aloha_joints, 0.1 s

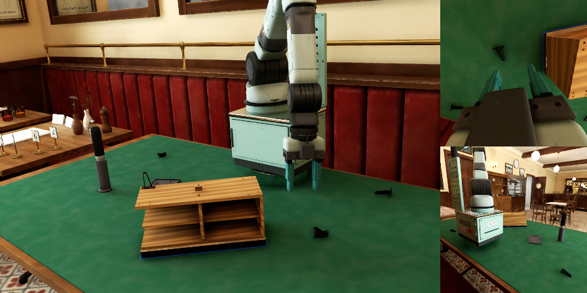R joints -56 39 -8 121 5 15 -1, 288 282 131, 11 3 -99, 71 -70 6, 56. Camera 1178 846 573, -69 -66 -30, -67 74 -8
[-0.978, 0.674, -0.145, 2.119, 0.093, 0.257, -0.017, 0.59]

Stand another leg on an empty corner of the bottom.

[-1.027, 0.763, -0.127, 2.130, 0.068, 0.155, -0.029, 0.59]
